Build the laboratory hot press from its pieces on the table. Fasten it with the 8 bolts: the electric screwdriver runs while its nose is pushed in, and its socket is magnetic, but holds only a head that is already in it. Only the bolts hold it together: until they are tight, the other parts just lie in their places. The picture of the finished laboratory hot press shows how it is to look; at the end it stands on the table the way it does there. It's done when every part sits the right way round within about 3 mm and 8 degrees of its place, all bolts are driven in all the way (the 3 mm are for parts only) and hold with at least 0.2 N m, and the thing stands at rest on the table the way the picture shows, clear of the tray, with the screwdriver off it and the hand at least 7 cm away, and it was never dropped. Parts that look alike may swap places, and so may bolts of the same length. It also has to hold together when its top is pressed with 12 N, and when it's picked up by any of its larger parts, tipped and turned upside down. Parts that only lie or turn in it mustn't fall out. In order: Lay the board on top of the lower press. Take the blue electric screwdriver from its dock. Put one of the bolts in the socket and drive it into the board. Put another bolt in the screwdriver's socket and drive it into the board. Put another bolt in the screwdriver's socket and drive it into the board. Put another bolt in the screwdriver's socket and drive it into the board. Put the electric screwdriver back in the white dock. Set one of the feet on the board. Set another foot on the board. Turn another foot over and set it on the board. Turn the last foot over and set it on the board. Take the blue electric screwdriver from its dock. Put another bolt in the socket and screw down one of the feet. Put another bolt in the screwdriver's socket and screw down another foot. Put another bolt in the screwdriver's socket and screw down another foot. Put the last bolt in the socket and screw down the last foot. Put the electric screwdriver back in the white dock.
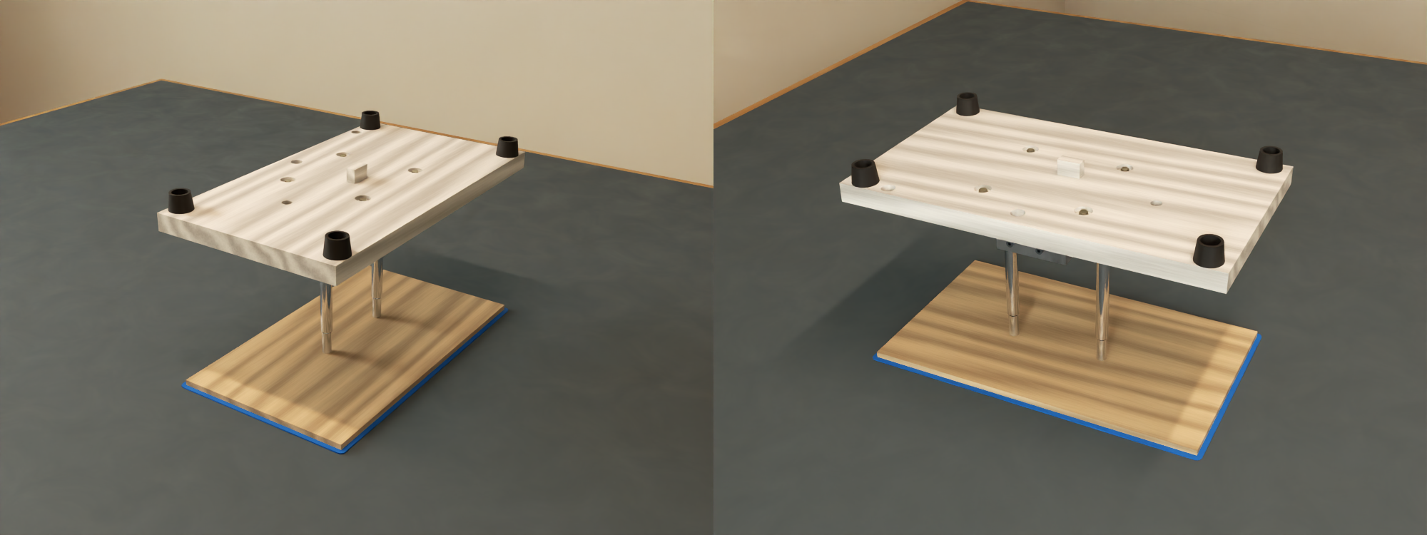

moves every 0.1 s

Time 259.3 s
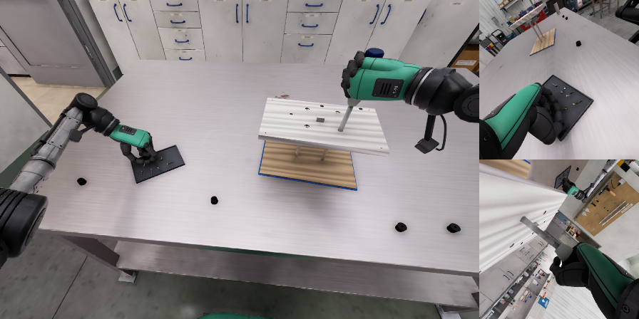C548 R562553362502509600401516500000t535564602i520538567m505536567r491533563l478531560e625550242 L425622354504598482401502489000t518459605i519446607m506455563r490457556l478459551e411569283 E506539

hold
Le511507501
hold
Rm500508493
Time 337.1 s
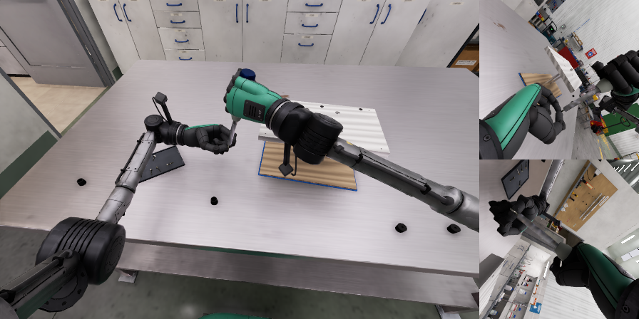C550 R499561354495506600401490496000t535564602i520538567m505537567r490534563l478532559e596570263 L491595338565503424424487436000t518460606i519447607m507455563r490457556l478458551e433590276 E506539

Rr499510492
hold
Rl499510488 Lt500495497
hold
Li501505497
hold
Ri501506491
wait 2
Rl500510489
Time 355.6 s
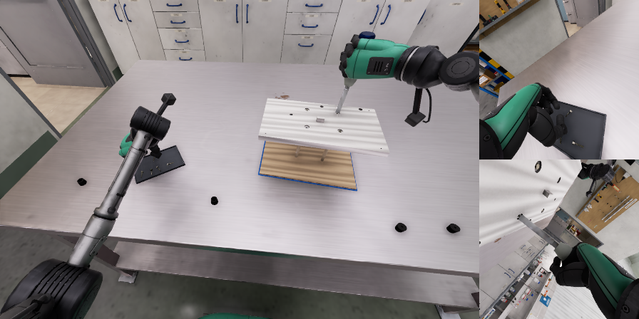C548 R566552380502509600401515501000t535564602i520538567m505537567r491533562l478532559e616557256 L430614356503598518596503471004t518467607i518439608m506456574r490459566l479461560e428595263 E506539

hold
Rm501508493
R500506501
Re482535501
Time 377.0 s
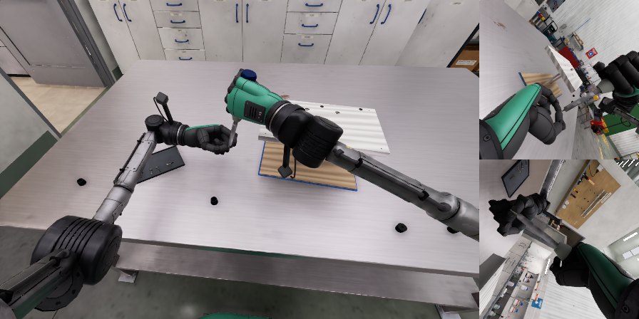C550 R500561353498505600401489498000t535564602i520538567m505537567r491534562l478532559e595573262 L491596338565503424425487436000t518459605i519447607m507455562r490457556l478458551e431589276 E506539

R498499500500496500500
hold
hold
R500499499
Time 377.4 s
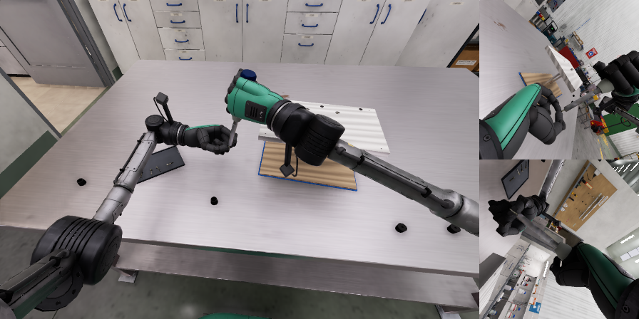C550 R499561353495505600401489496000t535564602i520538567m506537567r491534562l478532559e596572262 L491596338565503424425487436000t518459605i519447607m507455562r490457556l478458551e431589276 E506539

hold
Rm499507493
hold
hold
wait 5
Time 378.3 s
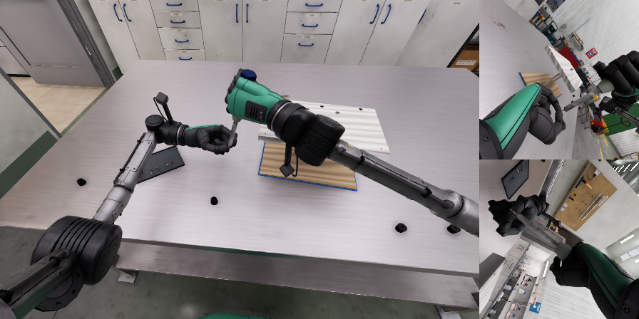C550 R499561353495505600401489496000t535564602i520538567m505537567r491533561l478532559e596572262 L491596338565503424425487436000t518459605i519447607m507455562r490457556l478458551e431589276 E506539

hold
hold
hold
Rr499511495
hold
hold
hold
Rm500508494
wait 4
Rl499509488
Rr498511496
hold
Lt500495498
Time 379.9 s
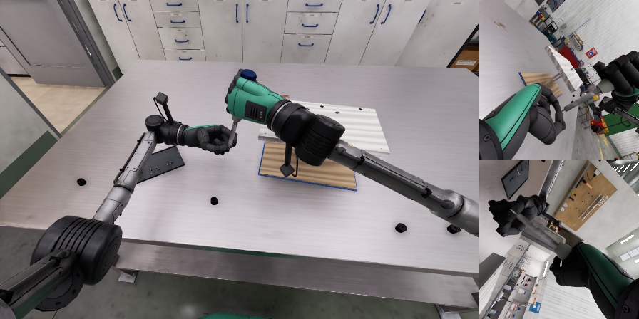C550 R499561353495505600401489496000t535564602i520538567m505537567r490533561l477532559e596572262 L491596338565503424425487436000t518459605i519447607m507455562r490457556l478458551e431589276 E506539

Rm501507493
Rl500510488
hold
Ri501506490
Rm500507493
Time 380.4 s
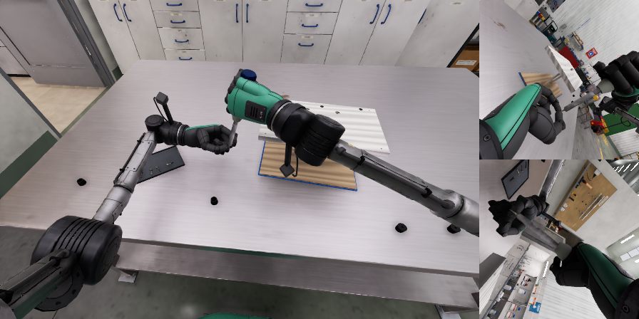C550 R499561353495505600401489496000t535564602i520538567m506537567r490533561l478532559e596572262 L491596338565503424425487436000t518459605i519447607m507455562r490457556l478458551e431589276 E506539

hold
hold
Rm499508493
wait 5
Rl500510488 Li500504498
hold
Ri500506490r499512496
hold
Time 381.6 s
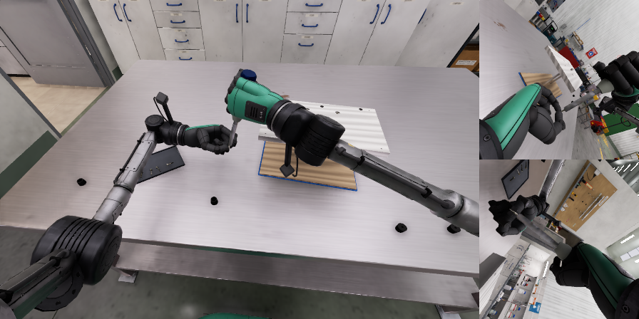C550 R499561353495505600401489496000t535564602i520538567m505537567r491534562l478532559e596572262 L491596338565503424425487436000t518459605i519447607m507455562r490457556l478458551e431589276 E506539

hold
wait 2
L500500499t500497498i500502499
Lt500499500i500501500
Lt500501500i500499500
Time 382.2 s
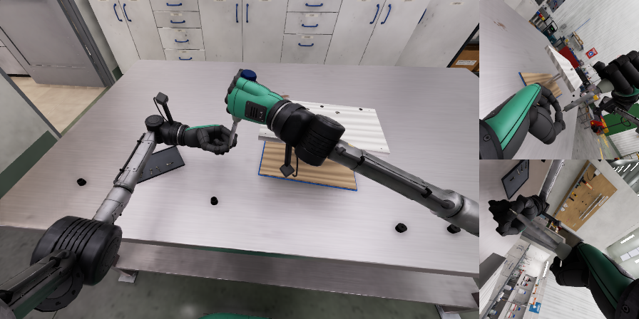C550 R499561353495505600401489496000t535564602i520538567m505537567r491534562l478532559e596572262 L491596338565503424425487436000t518459606i519446608m507455562r490457556l478458551e431589276 E506539

Lt500502500i500498500
Lt500503500i500497500
Rm500508494r499511495 Lt500503500i500497500
Lt500505500i499495500m500501504r500501502l500501501
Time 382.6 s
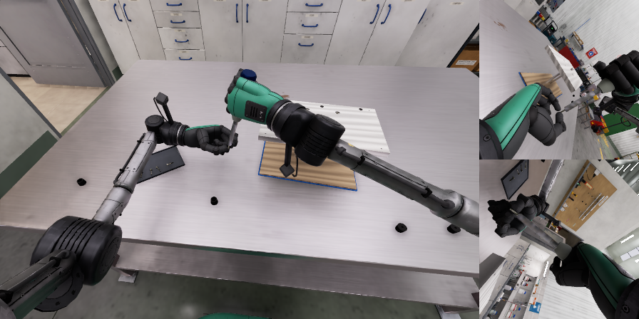C550 R499561353495505600401489496000t535564602i520538567m505537567r491534561l478532559e596572262 L491596338565503424425487436000t518463606i519443607m507455563r490457556l478458551e431589276 E506539

Lm500502507r500502506l501502505
Lt500503501m500501508r500500505l500501504
Lm500500506r500501503l500500504
R501495500499501499500 Lm500500502r500500502l500501504
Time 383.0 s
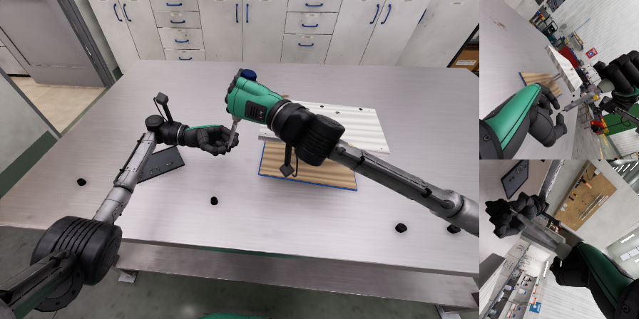C550 R499561353495505600401489496000t535564602i520538567m505537567r491533561l478532559e596572262 L491596338565503424425487436003t518466606i518439607m507457571r490459561l478460555e431589276 E506539

R503486501498503498500m500507493 Lm500500502r500500502l501501504
R504479503495507497500 Lm500500502r500500502
R505479506492511495500r498511496 Lr500500502
R505481507491513494500 L496499504t500505500i500495500r500500502l500500501
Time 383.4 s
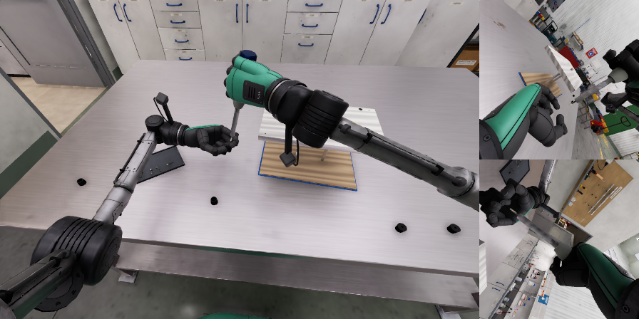C550 R502554355508513599400495509000t535564602i520538567m506537567r491533561l478532559e596565267 L491596338564503424425487436003t518467607i518439607m507457573r490459564l479461559e431589276 E506539

R507482508490514494500 L488499513501500501500t499509500i499491500m499499501
R508482508489515495500 L482497518505499503500t499508501r500501501
R508482508489515495500 L482494514511498507500t499505500r500501501
R508484507490515495500 L483490506515497509500
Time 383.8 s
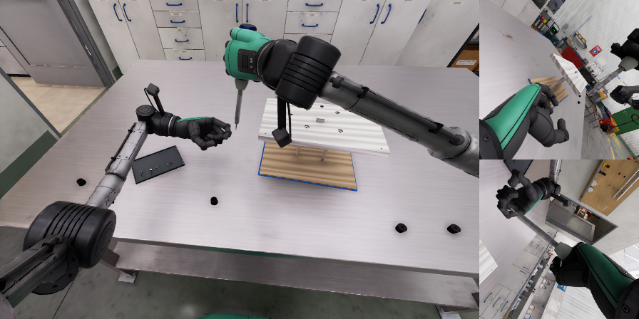C550 R506547359530525592405506529000t535564602i520538567m506537567r491533561l478532559e590556276 L484595344565515426427489433017t517476607i517431608m506456574r490460566l479461560e429584281 E506539

R509486507490515495500 L482487500516497510500
R510488507490515495500 L481485497516497510500
R511489507489515495500 L480482494516497510500
R513490508489514495500l499510489 L480482492516497510500
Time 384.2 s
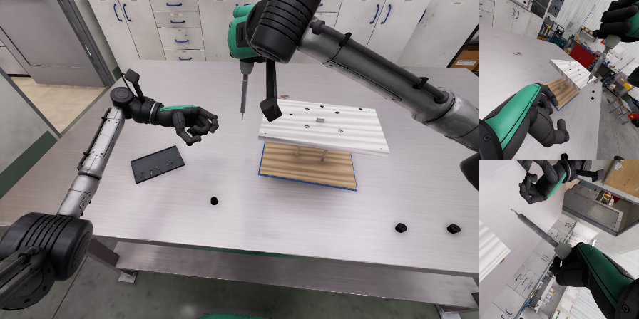C550 R511543362551535579414519547000t535564602i520539567m506537567r491533561l478532559e581549283 L476589343564542436431495428018t517476606i517430608m506456574r490460566l479461560e420586277 E506539

R515490508489514495500 L481482490516497510500
R522491509489513495500 L482482490516498509500
R530492511490511496500e499483503 L482482490516498509500
R535494511493504497500 L482482490516497510500
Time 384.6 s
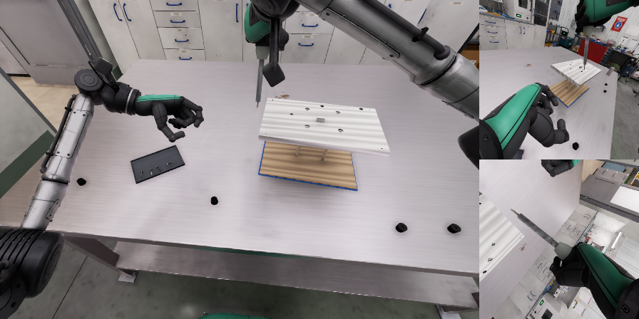C550 R523540365566541563425533557000t535564602i520539567m506537567r491533561l478532559e577541286 L468582340559564451435503424018t517476606i517430608m506456574r490460566l479461560e411586271 E506539

R535495509499494499500 L483482489516497510500
R530495506504486501500 L483481489516497509500
R523496502507484503500 L483482489516497509500
R516496499508484503500m500508494 L483483489516497509500
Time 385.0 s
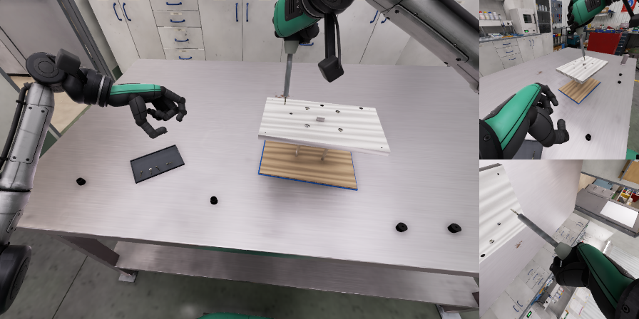C550 R533538368552537577415528544000t535564602i520539567m506537567r491533561l478532559e589543279 L460575336551582472437513423018t517476606i517430608m506456574r490460566l479461560e402584264 E506539

R511497498508483503500 L483484490516497509500
R508499497508483503500l500510489 L483484490516498509500
R507500495508484503500 L483483489516498509500
R506500494508484503500 L482484489516497510500
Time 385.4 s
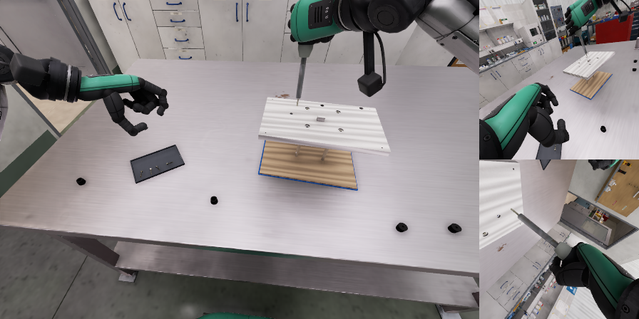C550 R536537367531528591405521525000t535564602i520539567m506537567r491533561l478532559e601548270 L452569333540592495438523425018t517476606i517430608m506456574r490460566l479461560e395583257 E506539

R505501493508484503500 L483484489516497510500
R505503493508484502500 L484485490515497509500
R507507493508484502500 L485487490514497508500
R508510493508485502500 L487489491512498507500
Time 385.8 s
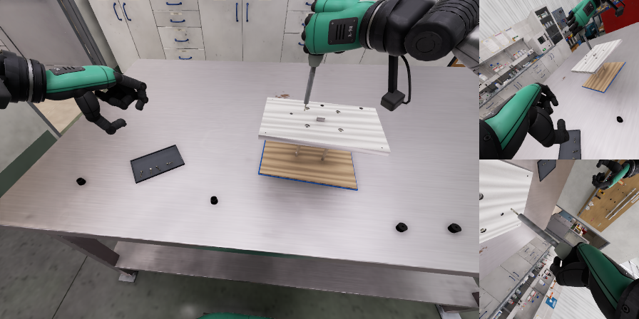C550 R537539365510518598402516507000t535564602i520539567m506537567r491533561l478532559e610551259 L446564330528595515438530427018t517476606i517430608m506456574r490460566l479461560e391583250 E506539

R507511493506487502500r499512496 L490491493510498505500
R504512495504490502500 L493494496507499504500
R502514497503494501500e506499490
R501515499501497500500i500505489
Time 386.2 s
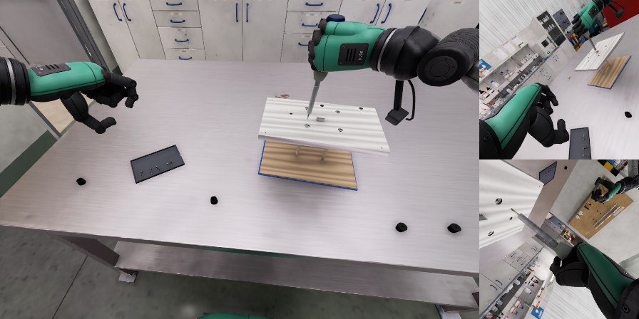C550 R539545362495510599401514494000t535564602i520539567m506537567r491534561l478532559e614551252 L442561329523594526438534430018t517476606i517430608m506456574r490460566l479461560e391584247 E506539

R500512499
R500508499
hold
hold
